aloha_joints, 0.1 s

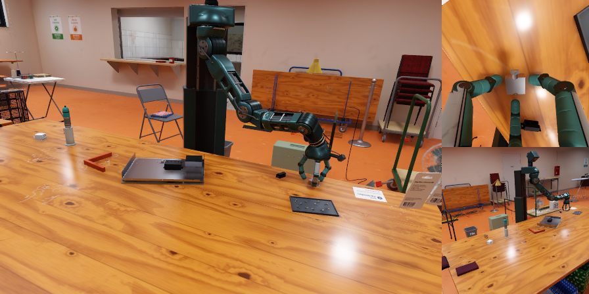R joints -36 39 59 35 -78 118, 477 370 21, 0 0 -100, 12 -99 0, 55, tips 0 -36 152, 31 18 153, -31 18 153. Torso joints 622. Base. Camera 1385 -189 494, -92 18 -34, 17 98 5
[-0.636, 0.674, 1.033, 0.609, -1.362, 2.067, 0.38, 0.000, -0.036, 0.152, 0.031, 0.018, 0.153, -0.031, 0.018, 0.153, 0.622, 0.000, 0.000, 0.000]

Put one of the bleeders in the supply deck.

[-0.637, 0.674, 1.029, 0.608, -1.355, 2.066, 0.34, 0.000, -0.034, 0.152, 0.028, 0.016, 0.152, -0.028, 0.016, 0.152, 0.622, 0.000, 0.000, 0.000]
